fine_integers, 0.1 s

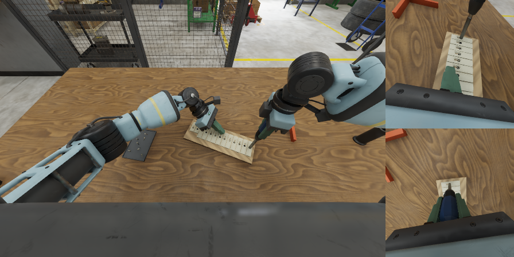R 441 -239 899, 0 0 -100, -96 29 0, 28. L 515 -127 791, -31 -71 -64, -92 40 0, 0. Base. Head 0 55. Camera 198 0 1263, 57 0 -82, 0 -100 0
44139,-23884,89950,-18724,25184,-19,2847,51476,-12730,79146,12755,-19550,6036,0,0,0,0,-10,9591

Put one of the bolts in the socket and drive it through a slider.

44143,-23986,89450,-18713,25210,39,0,51505,-12723,79013,12769,-19572,6000,393,0,-23,1,-15,9590
